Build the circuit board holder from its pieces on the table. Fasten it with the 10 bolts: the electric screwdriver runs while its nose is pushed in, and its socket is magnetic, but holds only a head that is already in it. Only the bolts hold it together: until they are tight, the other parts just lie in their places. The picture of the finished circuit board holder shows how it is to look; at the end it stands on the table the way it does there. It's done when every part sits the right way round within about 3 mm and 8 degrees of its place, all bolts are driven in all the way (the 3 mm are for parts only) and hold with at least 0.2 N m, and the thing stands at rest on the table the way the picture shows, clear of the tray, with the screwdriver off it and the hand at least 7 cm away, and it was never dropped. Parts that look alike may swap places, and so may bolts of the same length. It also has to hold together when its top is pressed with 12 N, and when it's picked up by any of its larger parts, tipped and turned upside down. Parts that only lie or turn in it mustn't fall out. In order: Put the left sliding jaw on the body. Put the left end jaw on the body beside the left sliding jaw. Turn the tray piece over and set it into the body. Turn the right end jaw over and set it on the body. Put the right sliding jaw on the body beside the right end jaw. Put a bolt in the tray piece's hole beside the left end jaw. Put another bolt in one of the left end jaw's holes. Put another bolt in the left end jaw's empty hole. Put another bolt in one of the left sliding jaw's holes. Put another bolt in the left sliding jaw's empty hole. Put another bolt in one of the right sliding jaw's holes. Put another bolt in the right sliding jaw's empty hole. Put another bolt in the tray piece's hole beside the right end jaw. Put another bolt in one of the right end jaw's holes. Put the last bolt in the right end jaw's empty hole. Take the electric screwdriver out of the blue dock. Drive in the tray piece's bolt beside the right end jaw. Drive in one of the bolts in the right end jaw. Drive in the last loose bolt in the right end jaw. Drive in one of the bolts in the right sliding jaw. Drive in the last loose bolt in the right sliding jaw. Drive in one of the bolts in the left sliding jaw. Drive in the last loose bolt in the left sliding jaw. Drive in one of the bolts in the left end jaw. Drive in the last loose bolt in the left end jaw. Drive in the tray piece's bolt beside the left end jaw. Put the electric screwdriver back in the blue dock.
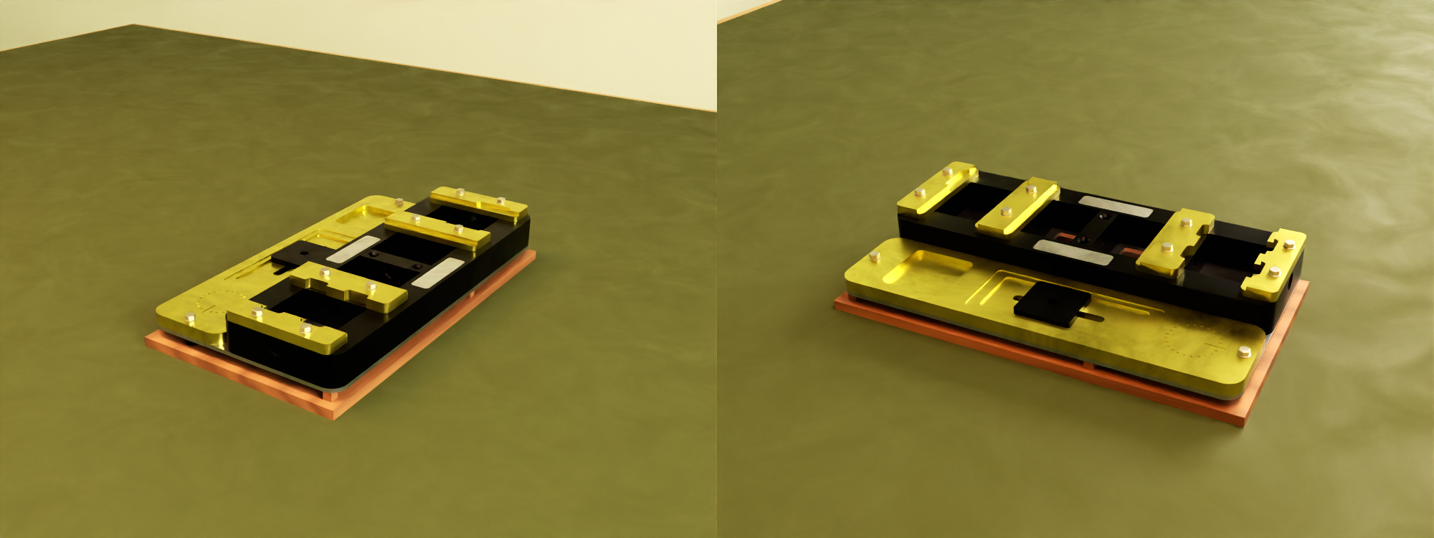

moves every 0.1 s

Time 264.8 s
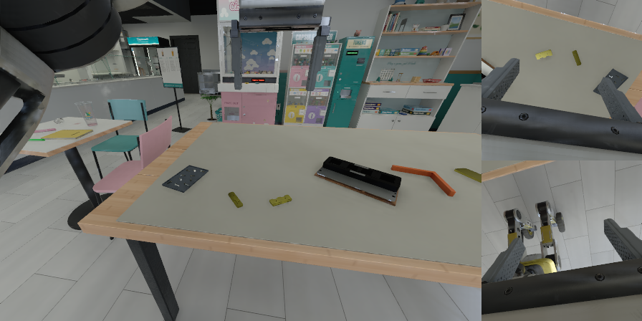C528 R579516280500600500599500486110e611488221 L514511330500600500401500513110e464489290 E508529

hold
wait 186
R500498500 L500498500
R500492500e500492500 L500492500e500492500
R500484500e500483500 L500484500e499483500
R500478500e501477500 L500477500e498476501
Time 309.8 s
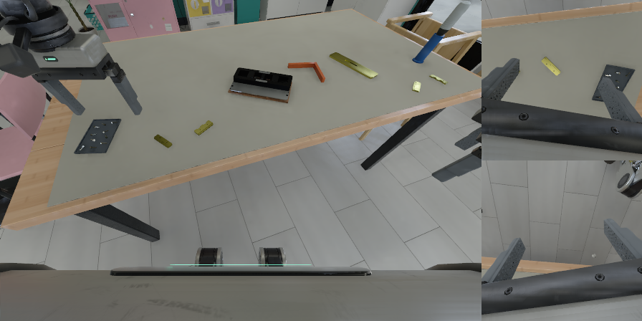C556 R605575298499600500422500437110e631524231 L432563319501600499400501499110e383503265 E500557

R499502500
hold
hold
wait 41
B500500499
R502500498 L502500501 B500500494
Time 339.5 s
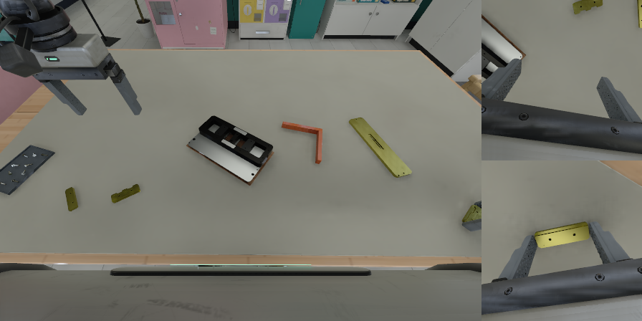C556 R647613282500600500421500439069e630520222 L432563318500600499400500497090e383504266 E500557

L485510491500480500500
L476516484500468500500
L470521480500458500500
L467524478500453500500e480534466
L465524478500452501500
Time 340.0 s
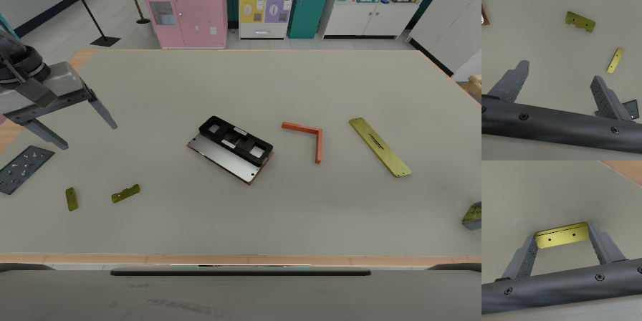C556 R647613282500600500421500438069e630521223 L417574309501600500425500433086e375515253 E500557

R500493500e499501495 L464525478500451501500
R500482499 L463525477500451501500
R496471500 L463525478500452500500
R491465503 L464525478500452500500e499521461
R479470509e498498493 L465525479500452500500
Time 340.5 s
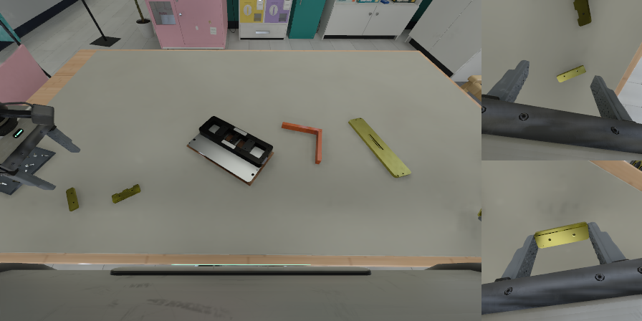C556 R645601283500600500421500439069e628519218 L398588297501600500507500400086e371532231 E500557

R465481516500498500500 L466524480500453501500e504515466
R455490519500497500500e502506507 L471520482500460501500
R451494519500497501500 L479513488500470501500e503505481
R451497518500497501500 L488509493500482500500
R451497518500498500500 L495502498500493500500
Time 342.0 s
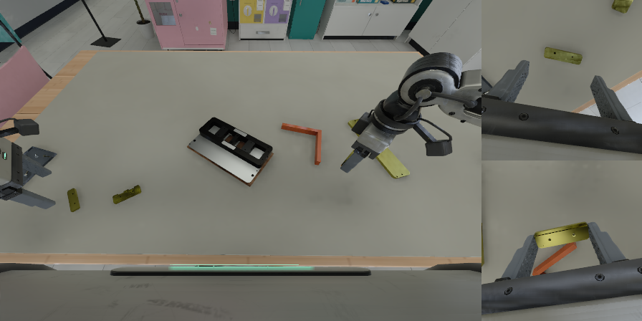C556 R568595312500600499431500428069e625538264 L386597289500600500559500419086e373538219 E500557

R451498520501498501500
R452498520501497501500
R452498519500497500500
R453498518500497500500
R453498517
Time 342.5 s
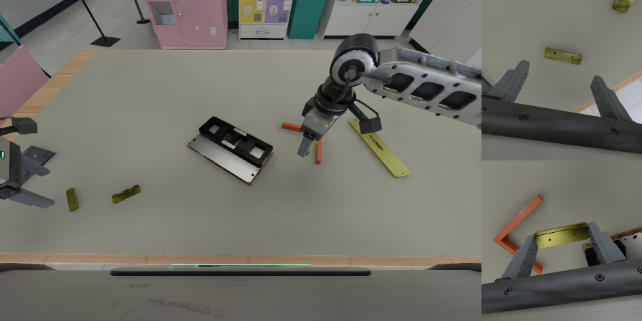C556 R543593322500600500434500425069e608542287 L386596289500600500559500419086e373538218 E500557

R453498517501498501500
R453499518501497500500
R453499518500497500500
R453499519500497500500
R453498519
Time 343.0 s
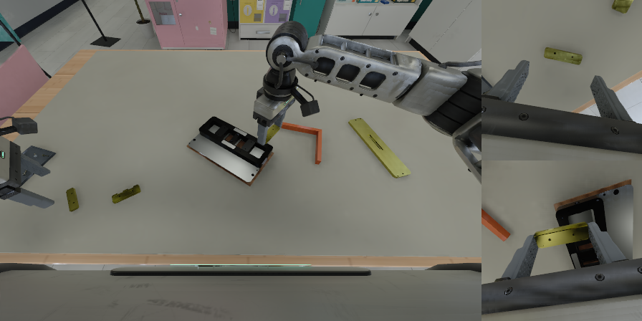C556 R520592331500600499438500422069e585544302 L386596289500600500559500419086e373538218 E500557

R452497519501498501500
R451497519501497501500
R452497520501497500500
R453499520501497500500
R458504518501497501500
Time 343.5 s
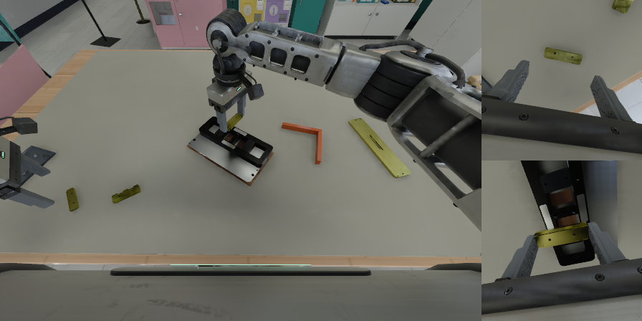C556 R491591342500600500442500419069e558541308 L386596289500600500559500419086e373538219 E500557

R466511515
R478517510500498501500
R491520504500498500500
R500516501
hold
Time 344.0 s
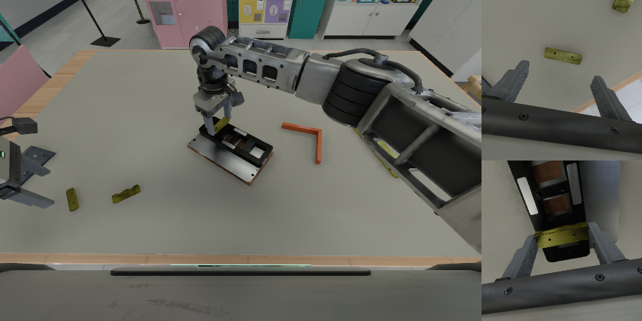C556 R483599345500600500444500417069e545543307 L386596289500600500559500419086e373538218 E500557

hold
R500500500
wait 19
R500501500
R501505500
R501509500
R501510500500499500500
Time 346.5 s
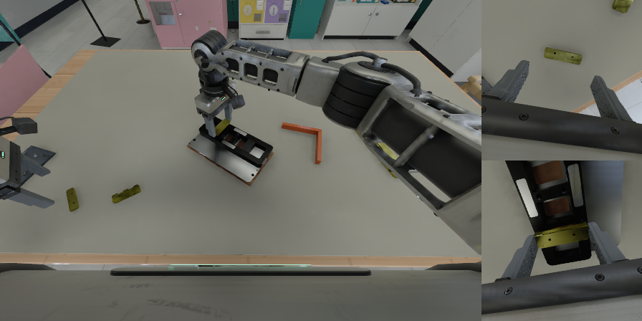C556 R484601345500600500444500417069e545544307 L386596289500600500559500419086e373538219 E500557

R500509500
R500507500
R500505501
R500504501
R500503500
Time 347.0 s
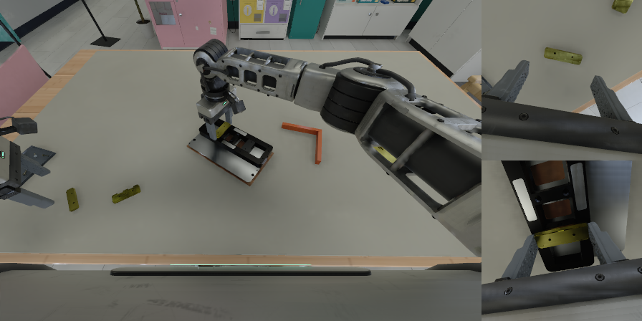C556 R484605345500600500445500417069e545546307 L386596289500600500559500419086e373538218 E500557

R500502500
hold
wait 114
R501502500500500500514
R501502500500500500511
R500501500
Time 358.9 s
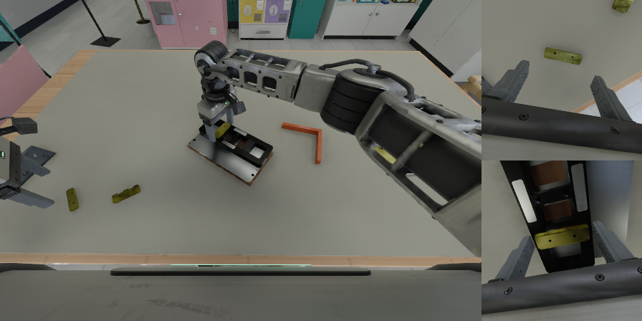C556 R484605345500600500445500417080e545546306 L386596289500600500559500419086e373538218 E500557

hold
R500496500 L500503500
R501486500 L501513499
R504475499 L501522499500499500500
R514469495 L501527500e498491506
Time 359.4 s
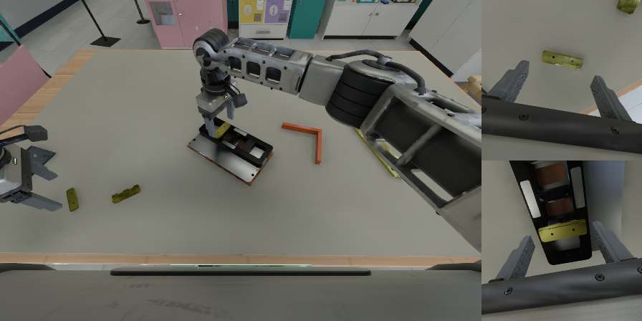C556 R485598344500600500445500417080e547544307 L387602289500600500560500420086e373537219 E500557

R526471491 L501526500
R537482487 L501521500
R544491484 L500516500
R549495482 L500514500e498494506
R550495481 L500511500
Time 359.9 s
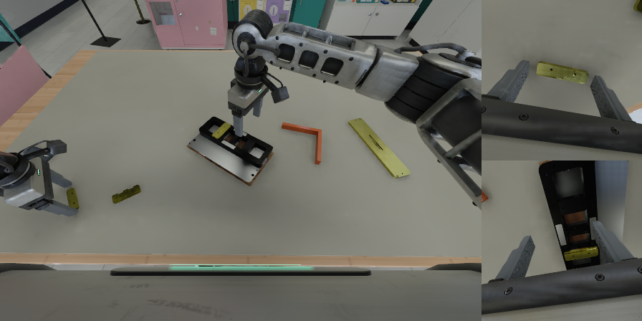C556 R507590337500600501445500417080e570541307 L387613289500600500560500420086e372533223 E500557

R549494481 L500506499
R548493482
R546494483
R541494485
R531495488
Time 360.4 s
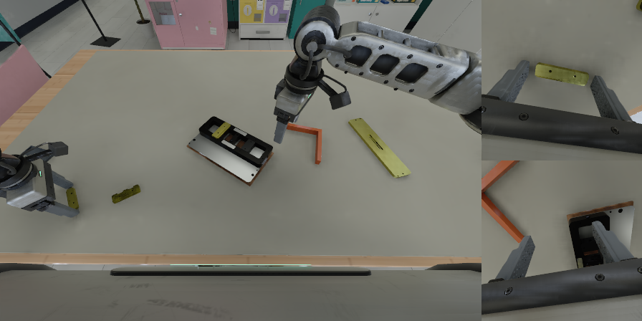C556 R531586329499600500445500417080e594540298 L387613289500600500560500420086e372533223 E500557

R520497492
R510500497
hold
R500500500
hold
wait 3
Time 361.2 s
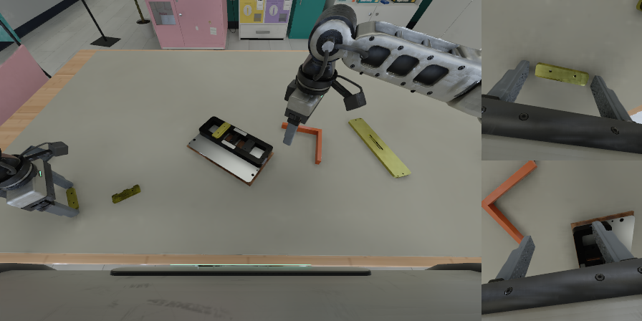C556 R535586327500600500445500417080e599540295 L387613289500600500560500420086e372533223 E500557

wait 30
R500500500500500500494 L500500500500500500472
R508501501500502500500
R520502503500506500500
R534504505500509500500
R545505506500512500500
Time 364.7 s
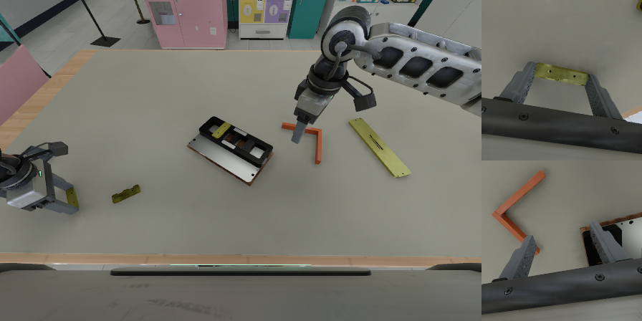C556 R543587328500600500439500421074e604540291 L387613289500600500560500420069e372533223 E500557

R550506507500513500500
R550508508500514500500
R549509507500514500500 L500492500
R548507506500514500500 L500480500
R549506505500514499500 L503469503500499500500
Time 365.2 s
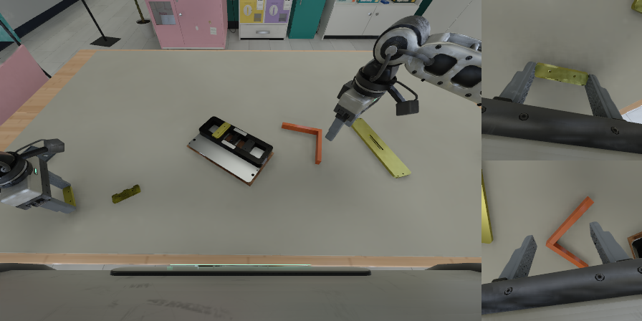C556 R569591333499600500421499439074e616539278 L387609289500600500560500420069e372533222 E500557

R549507505500513499500 L508464506
R550507506500513500500 L520469514500491500500
R551507507500514500500 L531480522500480500500
R551507508500514500500 L538489527499474500500
R549506507501513499500 L540494529500475500500
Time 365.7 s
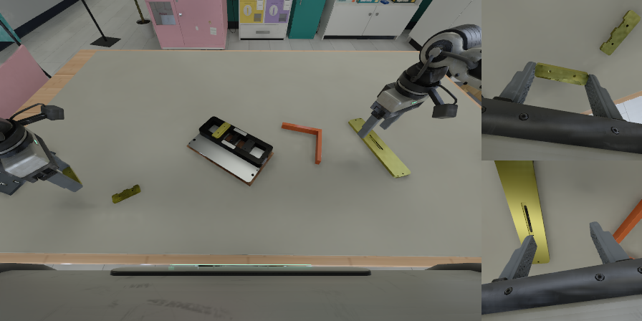C556 R596595336499600499408499462074e622538269 L399596298500600500578500437069e371530233 E500557

R540504505501510499500 L541497529500476500500
R528502503500507500500 L543497529500475499500
R515501502500504500500 L543497531501475499500e514485552
R506501500e501496500 L543496531501476500500
R501500500 L541496531501476500500
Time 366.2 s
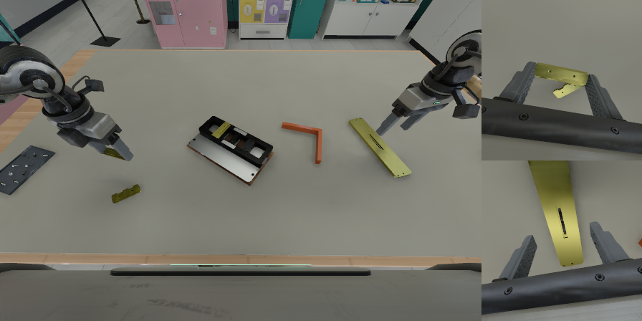C556 R609596338500600500404500473074e623537267 L421594315500600500597500477069e376522261 E500557

L541498530500475499500
L540499530500475499500
L541499529500476500500
L541499529501476500500
L540499529501476500500
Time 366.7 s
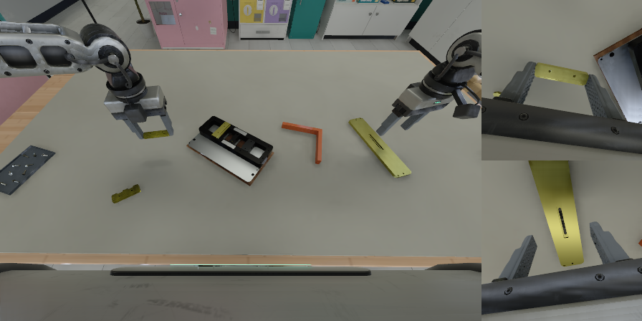C556 R609595338500600500404500473074e623536267 L443593331500600500597500522069e392519284 E500557

L540498530500476500500
L541498530500476500500
L542497530501475500500
L541496529501475500500e543499523
L535502525501476500500
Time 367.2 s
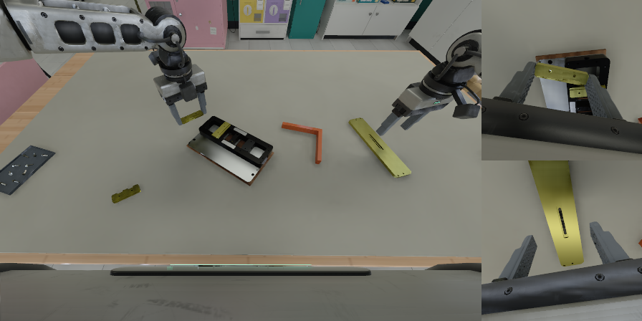C556 R609595338500600500404500472074e623536267 L465592347500600500577500564069e414520300 E500557

L526511519500478499500
L515518511500483499500
L505518505501488500500
L500513501501493500500
hold
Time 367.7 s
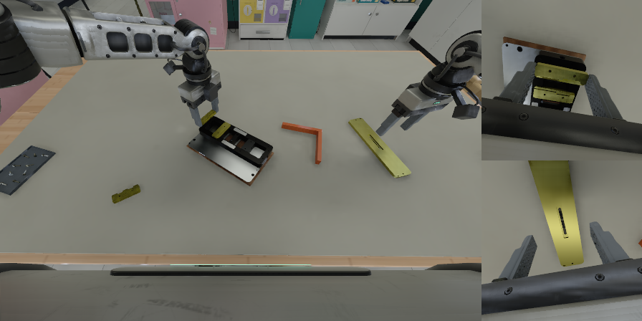C556 R609596338500600500404500472074e623536267 L473599353500600500556500583069e423524304 E500557

L500501500
hold
hold
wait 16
L499504500
L498509499
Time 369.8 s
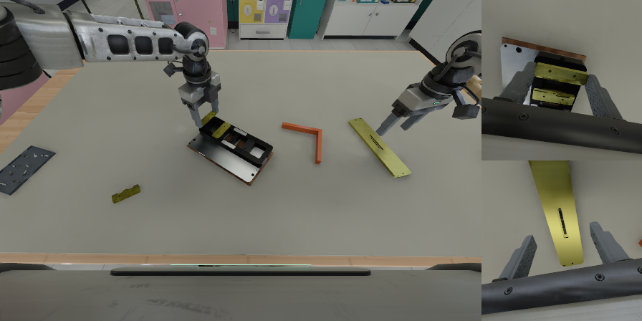C556 R609596338500600500404500472074e623536267 L472601353500600500556500583069e423525304 E500557

L498511499
L499509500500501500500
L500507500
L500505500
L499504500
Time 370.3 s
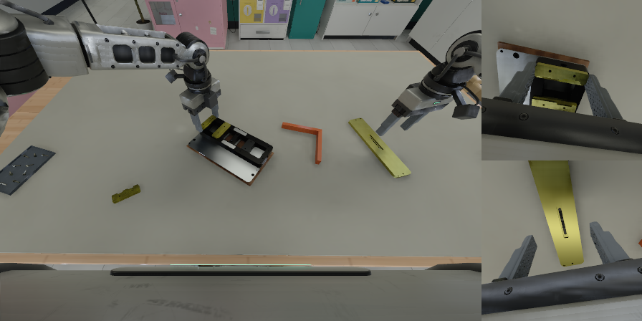C556 R609596338500600500404500472074e623536267 L472605353500600500557500582069e423527304 E500557

L499503500
L499503500
hold
hold
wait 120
L499503500499500501514
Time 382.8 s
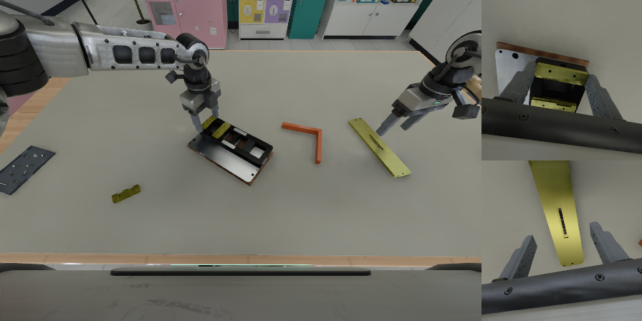C556 R609596338500600500404500472074e623536268 L472605353501600501557499582071e423527305 E500557

L499503500499500501511
L500501500500500500500
R500507500 L500490500
R501518500 L499478499500500500468
R501526500 L501469495500499497500
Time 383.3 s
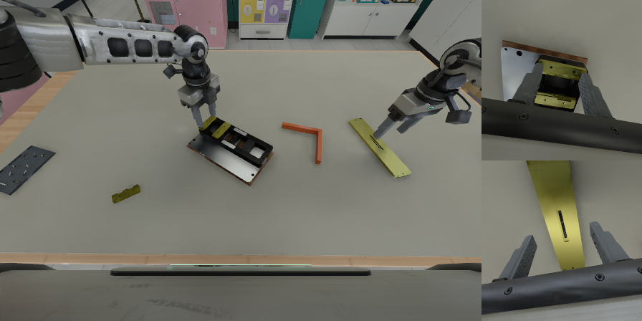C556 R609601338500600500404500473074e623537268 L472600353500600500557500582048e422525304 E500557

R500527500 L504468490500498493500
R499523500 L506474486499495486500
R499518500 L508481485498491479500
R499515500 L508485483497490475500
R499513500 L509485481496490473500
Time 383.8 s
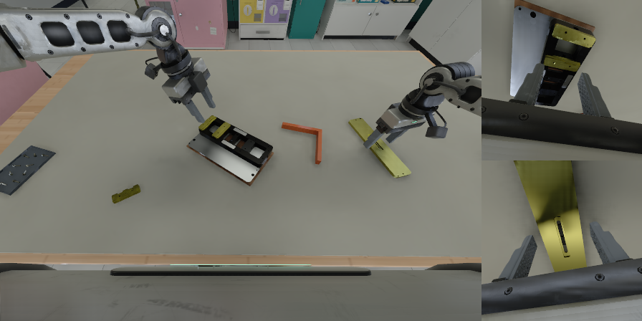C556 R609611338500600500404500472074e622541269 L476587345534594500542484589048e407523297 E500557

R500509499 L510484479496490473500e464512476
L510484478495491473500
L510483478494492473500
L509483478492492473500
L508483477492493473500
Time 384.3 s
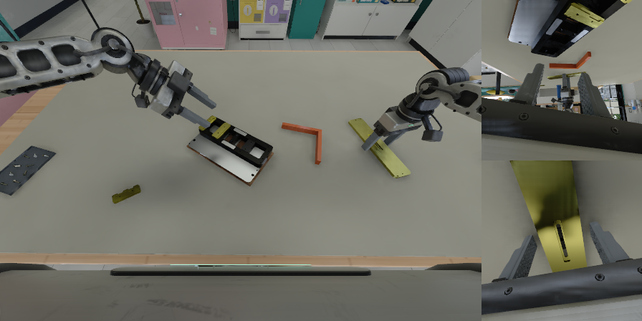C556 R609613338500600500404500472074e621542269 L481579333575566501517479596048e390532283 E500557

L507483477492494473500
L507482477491495473500
L507482477490496473500
L506481477490497473500
L504481477490497473500
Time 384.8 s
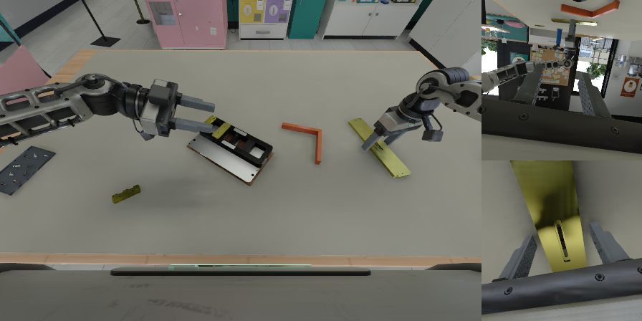C556 R609613338500600500404500473074e621542269 L484569321597523502500491600048e382544269 E500557

L503483480491498477500
L503487485493500482500
L502492491496501489500
hold
L501499499500500499500
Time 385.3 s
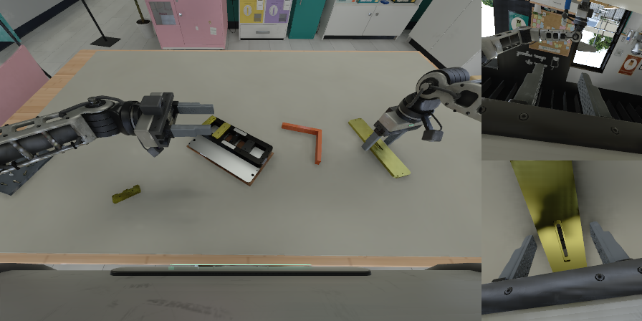C556 R609613338500600500404500473074e621542269 L485564315600500502498500600048e381551263 E500557

hold
hold
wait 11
R500500500500501500469
hold
R500500500500500500500
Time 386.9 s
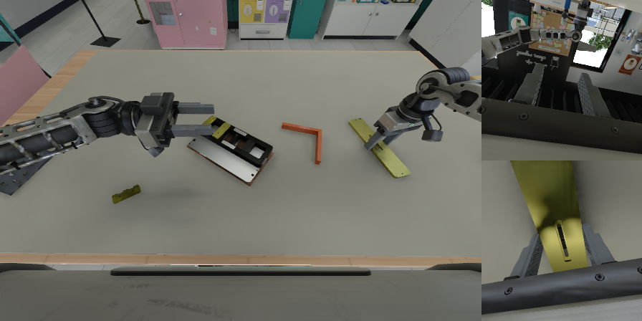C556 R609613338500600500404500473054e621542269 L486564315600500502498500600048e381551263 E500557

hold
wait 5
R500493500
R500482500
R500467501
R500458501
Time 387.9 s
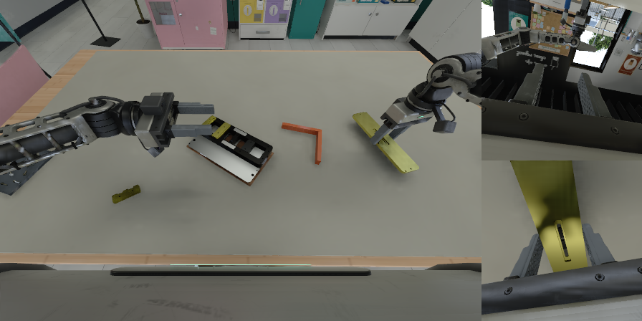C556 R609604338500600500404500473054e622540268 L486564315600500502498500600048e381551263 E500557

R499456501
R498457501
R490461499500501503500
R477466496500501508500
R463475492499502515500
